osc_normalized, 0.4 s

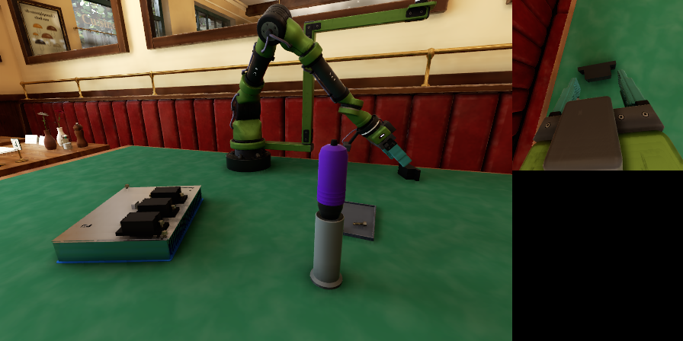R -27 499 63, -23 67 -71, 94 34 0, 72. Camera 831 410 283, -86 -40 -31, -40 91 -4

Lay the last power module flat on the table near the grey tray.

[-0.023, 0.064, -0.169, 0.000, 0.000, 0.000, -0.54]
